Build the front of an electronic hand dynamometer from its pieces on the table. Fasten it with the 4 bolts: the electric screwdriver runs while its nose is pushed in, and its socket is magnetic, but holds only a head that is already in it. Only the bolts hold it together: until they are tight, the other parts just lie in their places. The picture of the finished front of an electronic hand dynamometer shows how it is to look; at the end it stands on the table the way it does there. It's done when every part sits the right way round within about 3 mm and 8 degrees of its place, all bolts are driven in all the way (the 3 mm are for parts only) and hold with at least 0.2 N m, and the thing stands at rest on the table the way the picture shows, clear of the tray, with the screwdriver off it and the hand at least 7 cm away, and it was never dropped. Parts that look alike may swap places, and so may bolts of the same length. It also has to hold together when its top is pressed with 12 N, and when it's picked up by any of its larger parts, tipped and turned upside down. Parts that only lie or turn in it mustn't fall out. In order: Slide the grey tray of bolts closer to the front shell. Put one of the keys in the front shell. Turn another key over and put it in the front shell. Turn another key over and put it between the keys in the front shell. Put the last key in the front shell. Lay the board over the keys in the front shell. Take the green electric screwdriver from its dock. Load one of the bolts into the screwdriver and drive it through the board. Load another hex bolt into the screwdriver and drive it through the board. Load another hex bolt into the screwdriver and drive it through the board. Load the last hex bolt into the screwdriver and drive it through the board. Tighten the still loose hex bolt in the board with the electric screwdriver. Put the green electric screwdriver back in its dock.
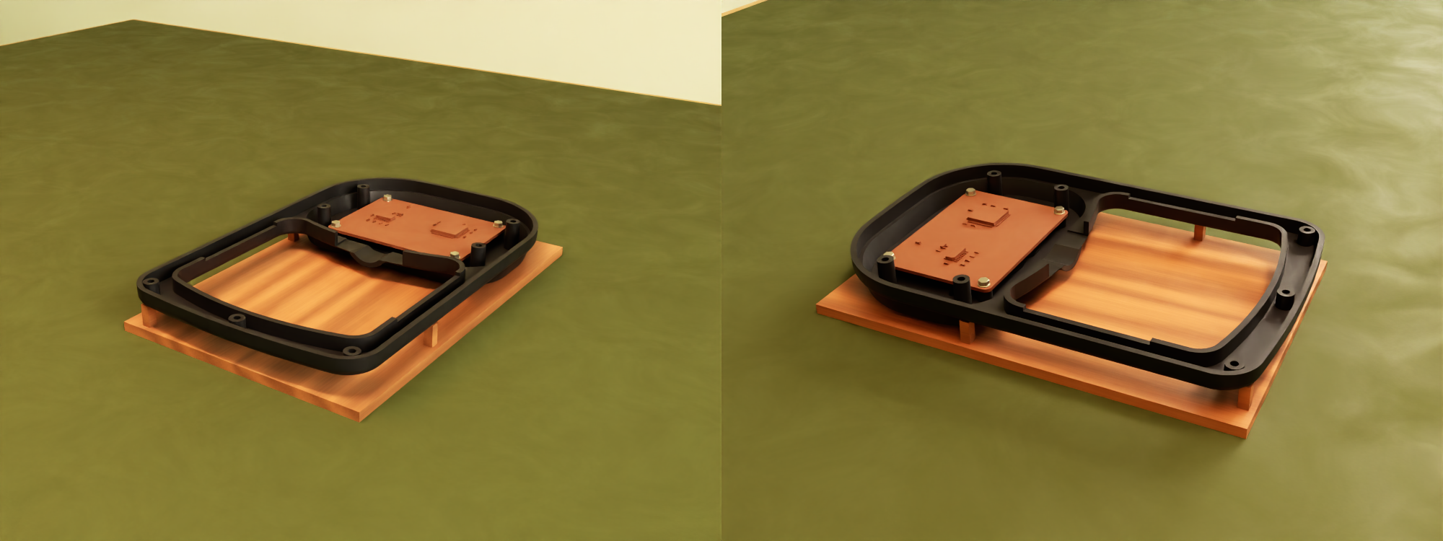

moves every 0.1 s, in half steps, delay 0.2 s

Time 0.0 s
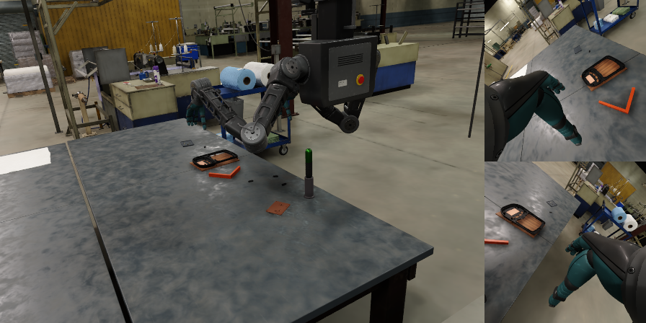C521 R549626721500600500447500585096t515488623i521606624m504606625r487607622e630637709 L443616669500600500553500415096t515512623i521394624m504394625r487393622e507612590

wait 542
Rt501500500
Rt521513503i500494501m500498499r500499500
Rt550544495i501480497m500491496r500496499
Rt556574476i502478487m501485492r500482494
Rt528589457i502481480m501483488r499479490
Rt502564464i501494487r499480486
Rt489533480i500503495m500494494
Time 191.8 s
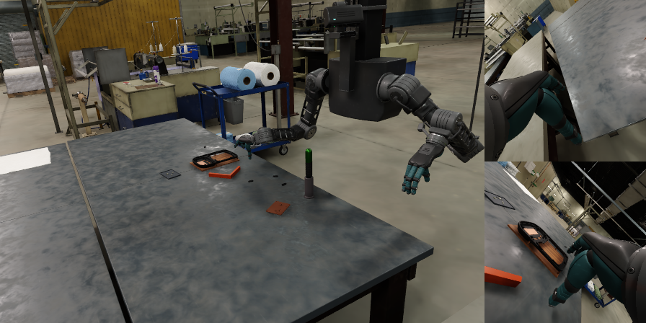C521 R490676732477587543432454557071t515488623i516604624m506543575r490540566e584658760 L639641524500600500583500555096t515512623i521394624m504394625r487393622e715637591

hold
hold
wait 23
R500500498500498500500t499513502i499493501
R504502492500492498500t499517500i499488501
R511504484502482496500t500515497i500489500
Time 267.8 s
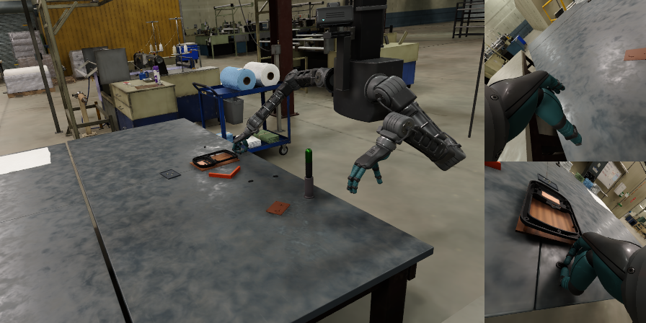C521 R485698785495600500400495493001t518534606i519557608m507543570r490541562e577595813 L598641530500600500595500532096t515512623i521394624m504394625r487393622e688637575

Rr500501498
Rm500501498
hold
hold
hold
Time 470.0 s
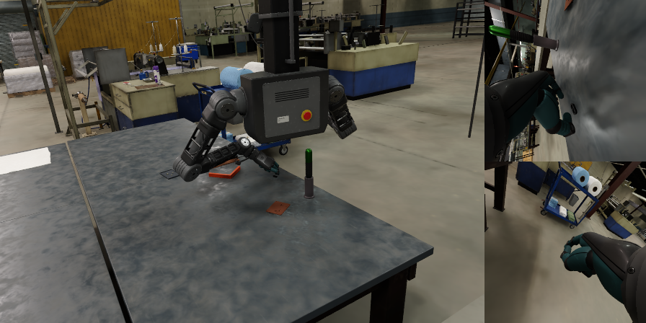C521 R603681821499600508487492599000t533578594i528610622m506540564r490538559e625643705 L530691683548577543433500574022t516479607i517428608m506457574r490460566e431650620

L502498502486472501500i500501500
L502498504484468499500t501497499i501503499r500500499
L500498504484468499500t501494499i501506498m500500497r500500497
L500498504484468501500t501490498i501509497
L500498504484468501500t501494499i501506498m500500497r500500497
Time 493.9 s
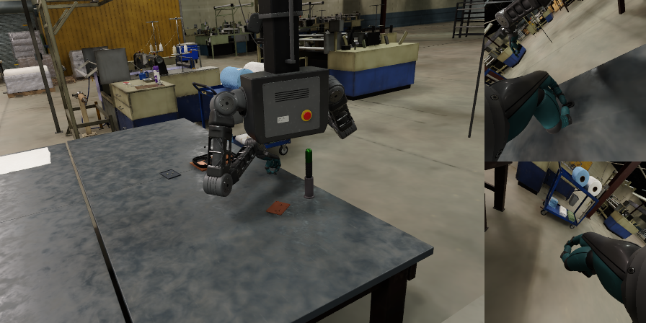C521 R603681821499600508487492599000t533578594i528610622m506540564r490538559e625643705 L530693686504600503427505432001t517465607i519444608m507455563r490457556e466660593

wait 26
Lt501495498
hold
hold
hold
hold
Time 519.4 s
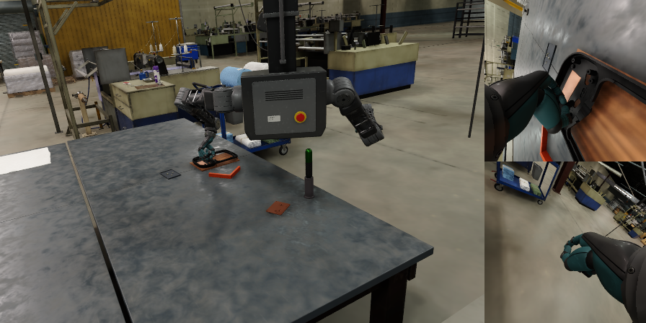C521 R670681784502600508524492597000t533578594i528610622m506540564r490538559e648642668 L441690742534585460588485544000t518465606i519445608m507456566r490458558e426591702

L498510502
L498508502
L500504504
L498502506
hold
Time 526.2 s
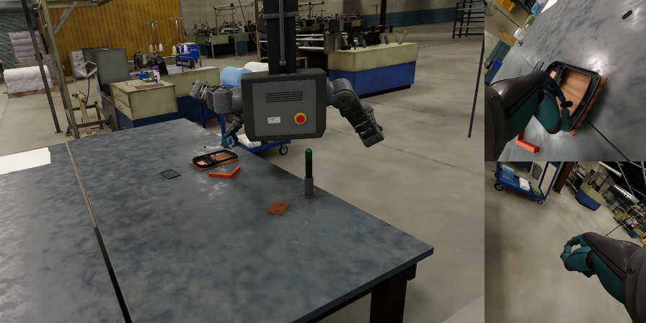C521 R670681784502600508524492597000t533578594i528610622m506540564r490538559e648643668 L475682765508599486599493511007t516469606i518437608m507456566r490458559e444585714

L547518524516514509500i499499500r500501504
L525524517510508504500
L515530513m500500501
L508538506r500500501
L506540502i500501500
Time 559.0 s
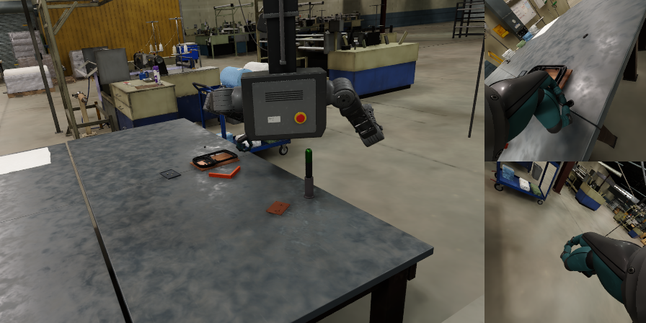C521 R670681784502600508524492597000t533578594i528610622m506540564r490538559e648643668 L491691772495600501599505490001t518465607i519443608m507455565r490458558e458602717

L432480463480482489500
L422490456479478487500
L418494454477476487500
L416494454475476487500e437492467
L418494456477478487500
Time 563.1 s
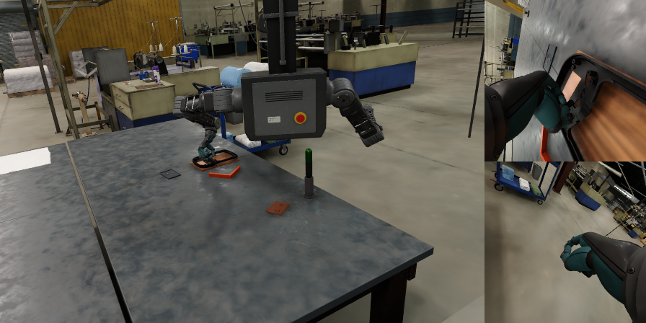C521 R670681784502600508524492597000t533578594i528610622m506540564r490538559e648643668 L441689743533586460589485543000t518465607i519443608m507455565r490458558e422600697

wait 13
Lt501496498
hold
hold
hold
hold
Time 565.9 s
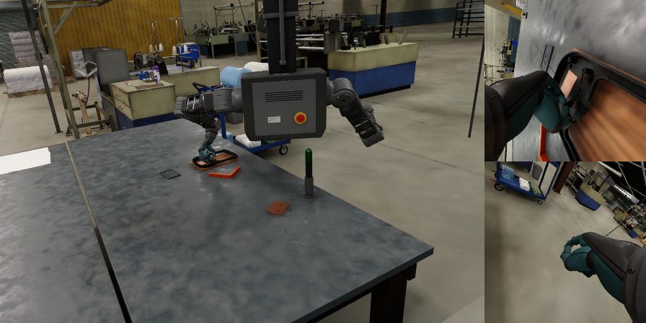C521 R670681784502600508524492597000t533578594i528610622m506540564r490538559e648643668 L441692743533585459590485541000t518465607i519443608m507455565r490458558e423601698

L498504504
L498502504
hold
L498500504
hold
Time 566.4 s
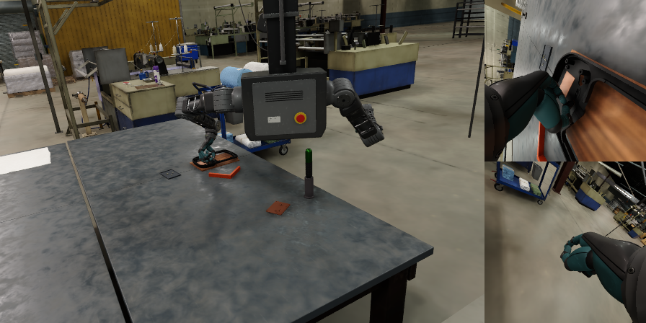C521 R670681784502600508524492597000t533578594i528610622m506540564r490538559e648643668 L441693743533585459590485541000t518465607i519443608m507455565r490458558e424602699

L498502502
hold
L498502502
L500502502
hold
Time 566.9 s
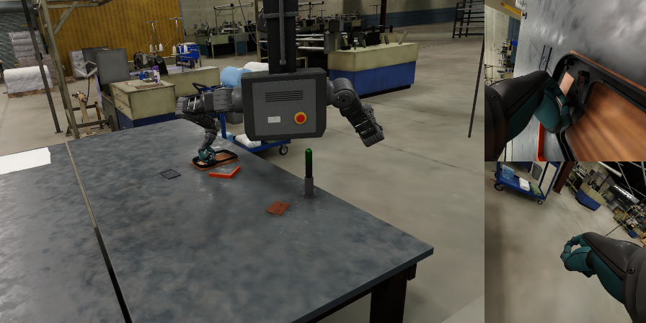C521 R670681784502600508524492597000t533578594i528610622m506540564r490538559e648643668 L440693744533585459590485541001t518465607i519444608m507455565r490458558e425602699

L500500502
hold
hold
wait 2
Lt501497498i500503498
Lt500499499i500501499
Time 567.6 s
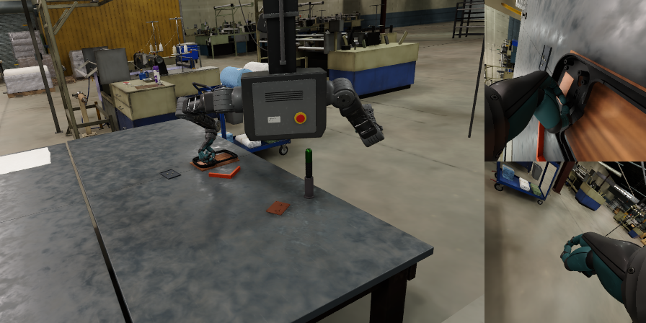C521 R670681784502600508524492597000t533578594i528610622m506540564r490538559e648643668 L440693744533585459590485541001t518465607i519444608m507455565r490458558e425602699

Lt500501500i500499500
Lt500503500i500497500
hold
hold
Lt500499500i500498500m500501503r500501503
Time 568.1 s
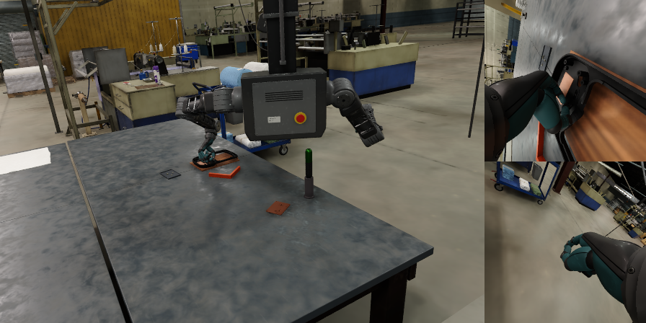C521 R670681784502600508524492597000t533578594i528610622m506540564r490538559e648643668 L440693744533585459590485541003t517467606i519442608m507455565r490458558e425602699

Lt500499500m500501505r500501505
Lm500500506r500501505
Lm500500505r500501504
Lr500501503
Lm500500502r500500502
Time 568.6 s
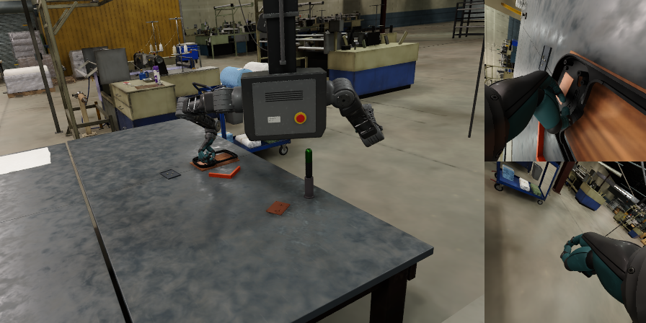C521 R670681784502600508524492597000t533578594i528610622m506540564r490538559e648643668 L440693744533585459590485541004t517467606i518439608m507456571r490459563e425602699

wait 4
L500494500
L500490500
L500484500
L500482498
L500478498
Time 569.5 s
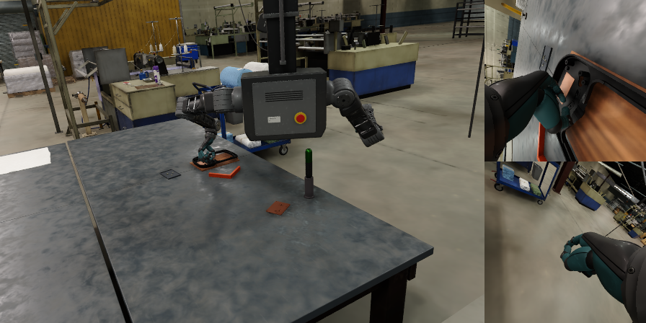C521 R670681784502600508524492597000t533578594i528610622m506540564r490538559e648643668 L440692744533585459590485541004t517467606i518439608m507456574r490460566e424602699

L500478500
L500484502
hold
hold
hold
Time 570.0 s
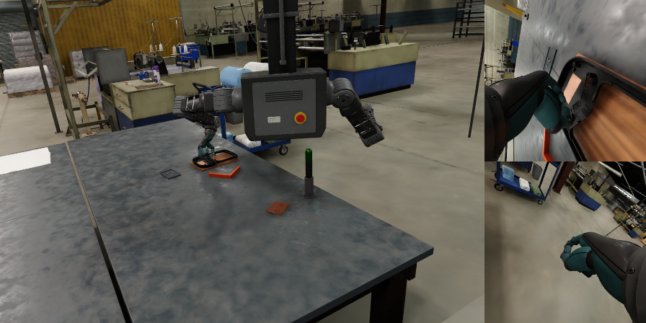C521 R670681784502600508524492597000t533578594i528610622m506540564r490538559e648643668 L440687744533585459590485541004t517467606i518439608m507456574r490460566e423599698

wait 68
L500494500
L498474500
L498456500e486474493
L498454500
L500464500
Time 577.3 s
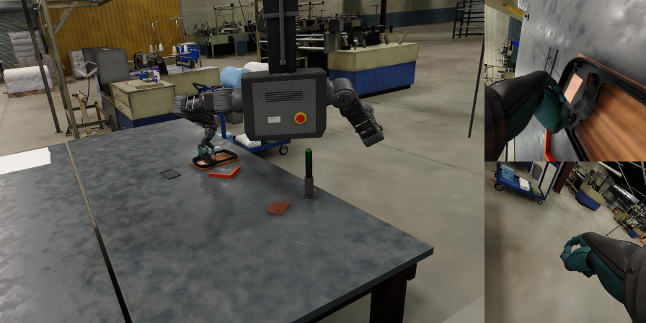C521 R670681784502600508524492597000t533578594i528610622m506540564r490538559e648643668 L440685744533585459590485541004t517467606i518439608m507456574r490460566e422599697

L502480500
hold
hold
hold
hold
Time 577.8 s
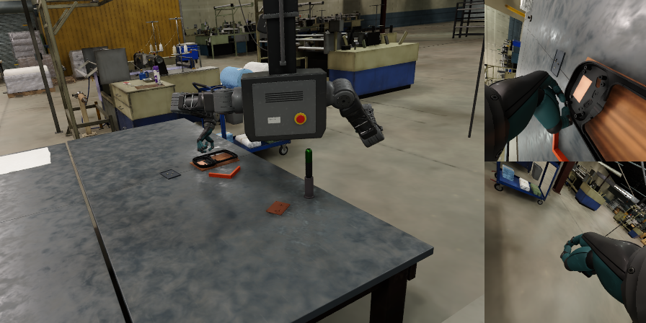C521 R670681784502600508524492597000t533578594i528610622m506540564r490538559e648643668 L440678744533585459590485541004t517467606i518439608m507456574r490460566e420595696

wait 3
Lt500499500i499499501
Lt504493501i499491507m499501499
Lt510479498i502475514m499502496r500501498
Lt514466491i505465513m499502494r500502496
Lt510466488i508465505m500502492r500502494
Lt505479492i508480499m500502494
Lt502490496i506491498r500501497
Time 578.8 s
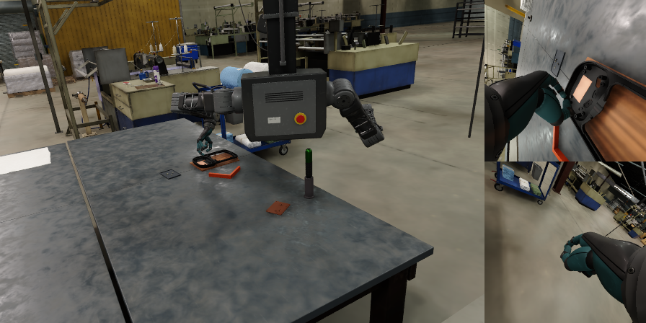C521 R670681784502600508524492597000t533578594i528610622m506540564r490538559e648643668 L440678744533585459590485541000t527447605i520414623m506458570r490461564e420595696

Lt501494496i504495499
Lt501496498
Lt500497498
hold
hold
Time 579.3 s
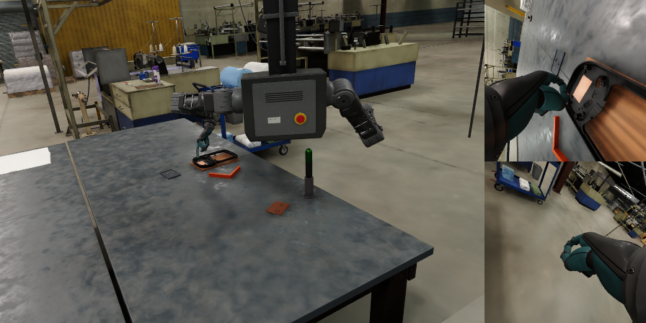C521 R670681784502600508524492597000t533578594i528610622m506540564r490538559e648643668 L440678744533585459590485541000t533423595i529391622m506460564r490462559e420595696

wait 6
L500500498502504502500
L500504496508508504500
L502506494512514507500
L504508492516522509500
L504508490520526511500
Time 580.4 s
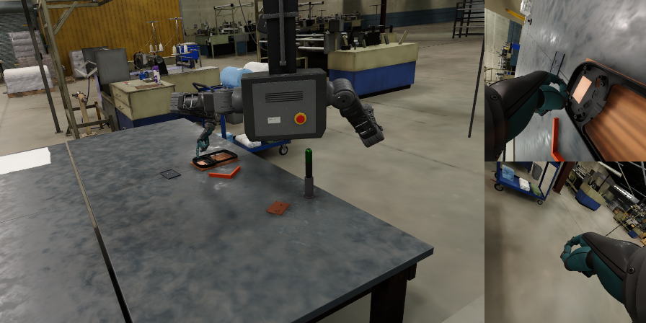C521 R670681784502600508524492597000t533578594i528610622m506540564r490538559e648643668 L440678743530587461592485537000t532422594i529390622m506460564r490462559e419594695

L507510486522526511500
L507512484522526511500
L507512486522528511500
L507512486522528511500
L507510486522528511500
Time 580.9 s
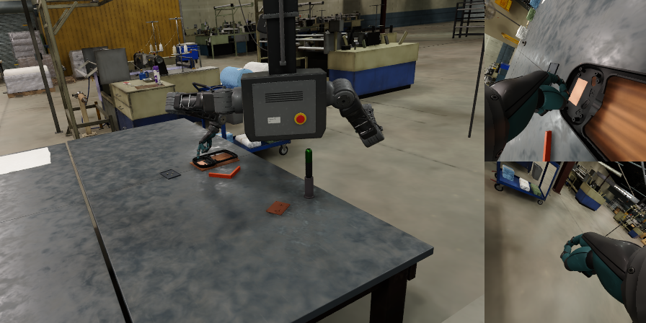C521 R670681784502600508524492597000t533578594i528610622m506540564r490538559e648643668 L441681741513595472599490512000t532422594i529390622m506460564r490462559e415593690

L507510484524528511500e487494481
L507512484524528511500
L507512486522526511500
L505512486520524511500
L505510488516522509500
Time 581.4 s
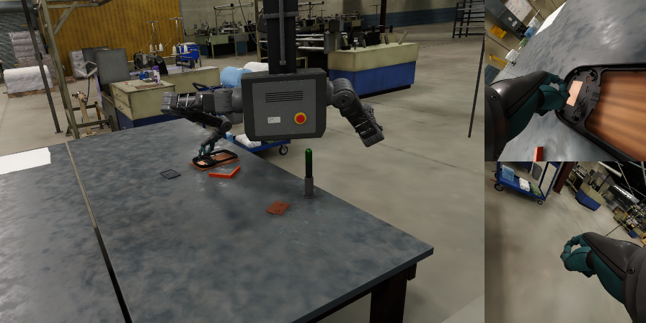C521 R670681784502600508524492597000t533578594i528610622m506540564r490538559e648643668 L442684738498600491599501485000t532422594i529390622m506460564r490462559e411592685

L504508490512516507500
L502504496508510504500
hold
L500500500
hold
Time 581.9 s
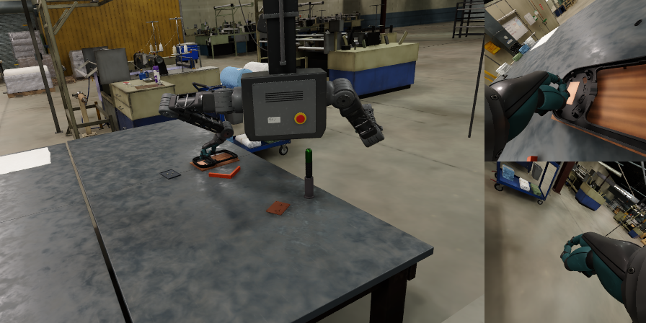C521 R670681784502600508524492597000t533578594i528610622m506540564r490538559e648643668 L443686736491600503595509471000t532422594i529390622m506460564r490462559e409593682

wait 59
L504502500
L518508499
L532512498
L540512496
L540512494500498498500
L538514494
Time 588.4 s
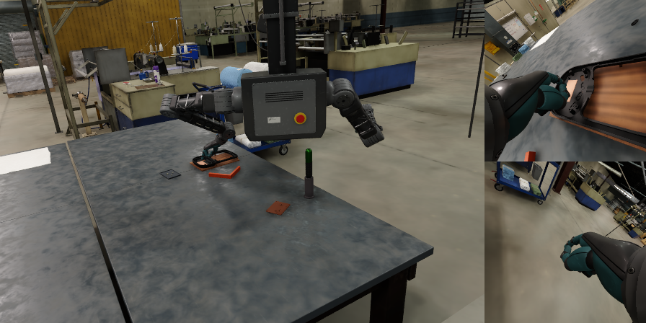C521 R670681784502600508524492597000t533578594i528610622m506540564r490538559e648643668 L446688736491600503595509471000t532422594i529390622m506460564r490462559e411595684

L534514496
L522512499e517504519
L510510500
L502508500
L500508498
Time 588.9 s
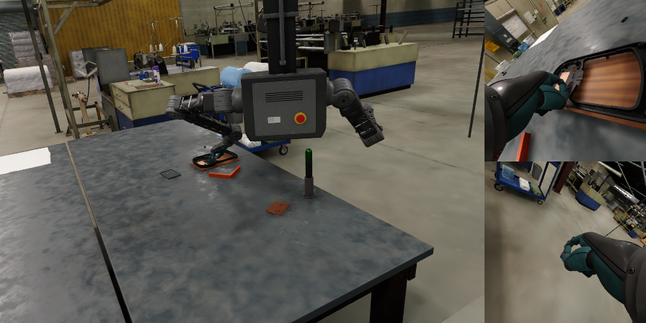C521 R670681784502600508524492597000t533578594i528610622m506540564r490538559e648643668 L455690735492600503596509472000t532422594i529390622m506460564r490462559e416598690

hold
L500502500
L500502500
L500504500
hold
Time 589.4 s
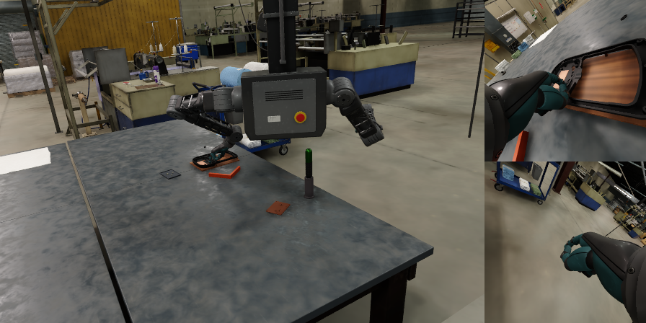C521 R670681784502600508524492597000t533578594i528610622m506540564r490538559e648642668 L456692734492600503596509472000t532422594i529390622m506460564r490462559e416598691

Li499500500
L500504500
hold
L500504498
L500502498
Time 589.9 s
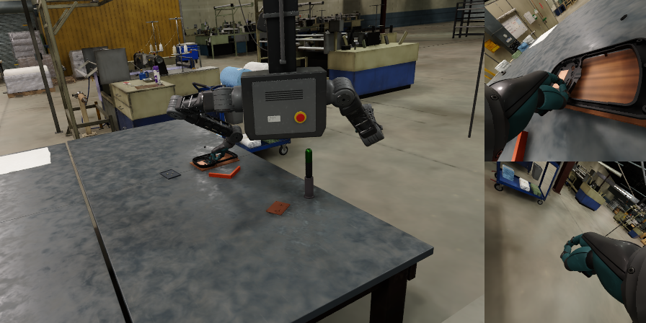C521 R670681784502600508524492597000t533578594i528610622m506540564r490538559e648642668 L456693735492600503596509472000t532422594i528390621m506460564r490462559e417598691

L500492500
L494484500
L482482501i501501500
L468482502
L456482504
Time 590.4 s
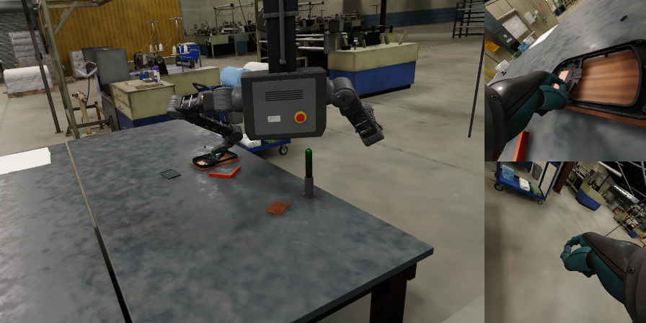C521 R670681784502600508524492597000t533578594i528610622m506540564r490538559e648642668 L455691734492600503596509472000t532422594i528390621m506460564r490462559e416598691

L452484504
L456486504
L466488504
L482494503
hold
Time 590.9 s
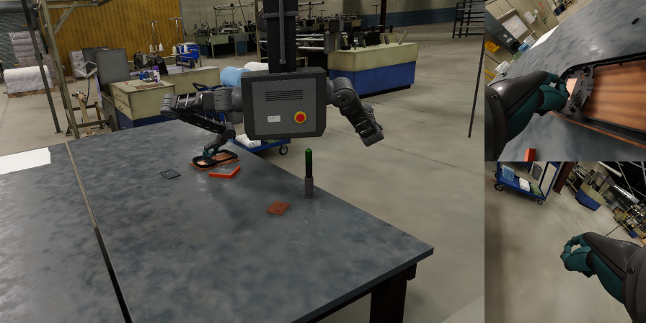C521 R670681784502600508524492597000t533578594i528610622m506540564r490538559e648642668 L445687735492600502596508472000t532422594i529391621m506460564r490462559e410594683

hold
hold
hold
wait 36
L510502498
L524508497e513502523
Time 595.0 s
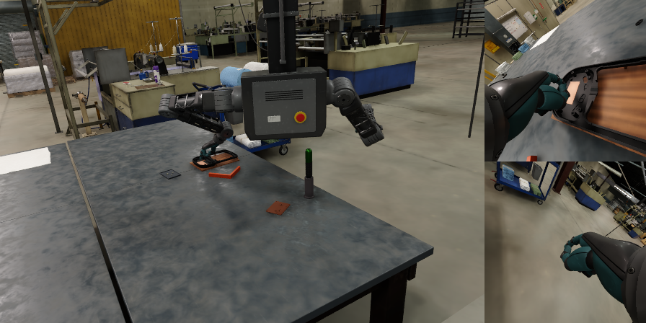C521 R670681784502600508524492597000t533578594i528610622m506540564r490538559e648642668 L443686736492600503596509472000t532422594i529391621m506460564r490462559e409594681

L536512496
L540514498
L540514496
L540514496
L532514496
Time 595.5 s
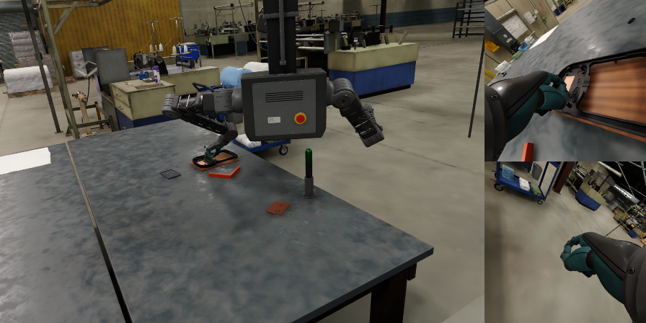C521 R670681784502600508524492597000t533578594i528610622m506540564r490538559e648643668 L450689735492600503596509472000t532422594i529391621m506460564r490462559e412595686

L518512497
L508508500
L502506502
L500506502
hold
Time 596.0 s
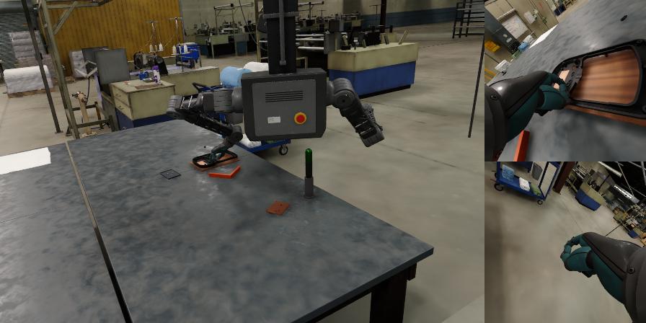C521 R670681784502600508524492597000t533578594i528610622m506540564r490538559e648643668 L456692734492600503596509472000t532422594i529391621m506460564r490462559e416598691

L500502500
L500504500
hold
Li499500500
L498502502
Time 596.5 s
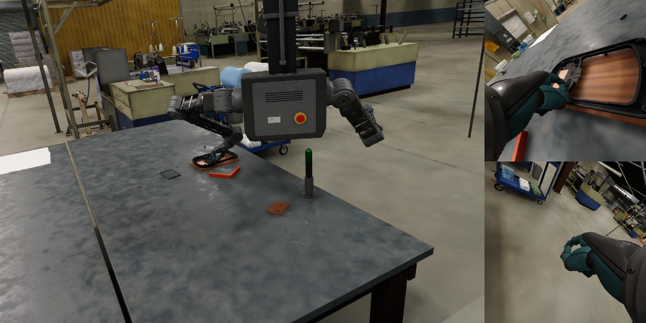C521 R670681784502600508524492597000t533578594i528610622m506540564r490538559e648643668 L456693734492600503596509472000t532422594i529390621m506460564r490462559e416599691

L498502502
L500502500
hold
L500496500
L498486500
L492480500
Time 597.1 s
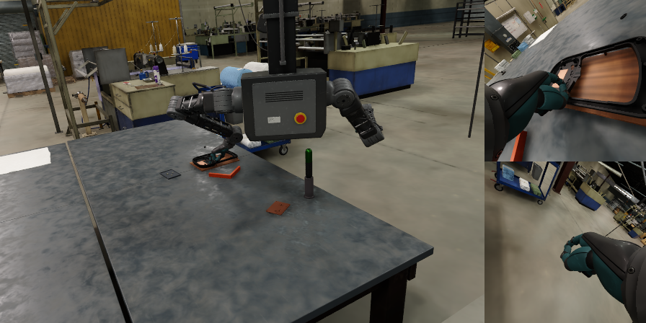C521 R670681784502600508524492597000t533578594i528610622m506540564r490538559e648643668 L456693735492600503596509472000t532422594i528390621m506460564r490462559e417599691

L480480501i501500500
L466484502e481482479
L454486502
L454486502
L460488502
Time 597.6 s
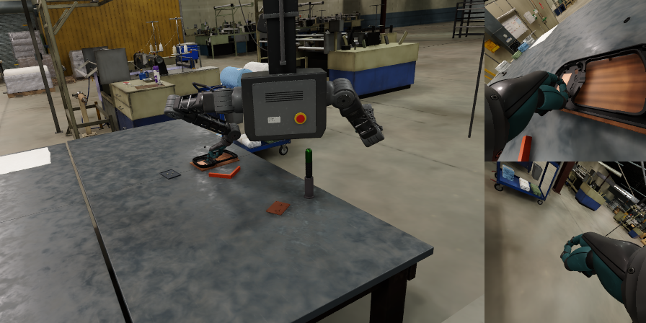C521 R670681784502600508524492597000t533578594i528610622m506540564r490538559e648643668 L452689735492600503596509472000t532422594i529390621m506460564r490462559e413596688

L474490503
L488496503
hold
hold
hold
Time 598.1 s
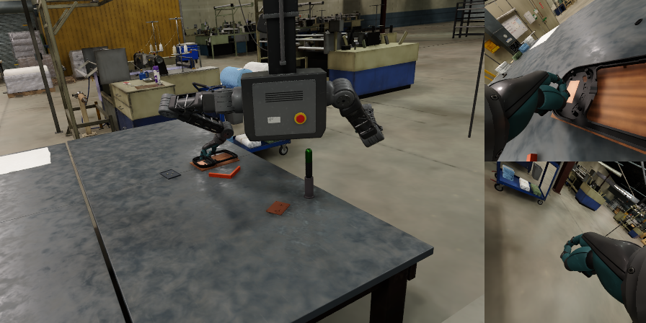C521 R670681784502600508524492597000t533578594i528610622m506540564r490538559e648643668 L443687735492600503596508472000t532422594i529390621m506460564r490462559e409594682

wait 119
L500492500
L498480500
L498474500
L498478500
L500486500
